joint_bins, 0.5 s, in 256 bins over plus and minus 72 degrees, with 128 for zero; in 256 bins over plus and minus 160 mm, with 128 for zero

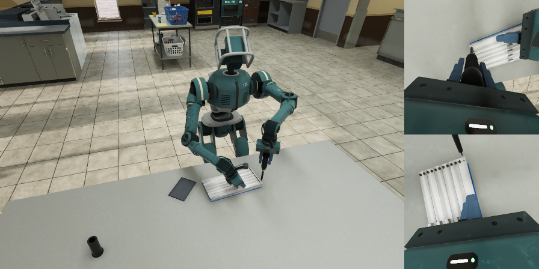R joints 49 21 -38 64 -105 85 -68, 567 -113 50, 0 58 -81, 100 0 0, 0. L joints 95 2 -96 53 -82 89 21, 563 -4 187, 0 0 -100, -50 -87 0, 35. Torso joints 355. Base. Camera 1366 -572 999, -79 23 -57, 28 96 0

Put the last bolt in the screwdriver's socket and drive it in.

128 128 128 128 128 128 128 0 125 128 127 129 127 125 128 0 128 128 128 128
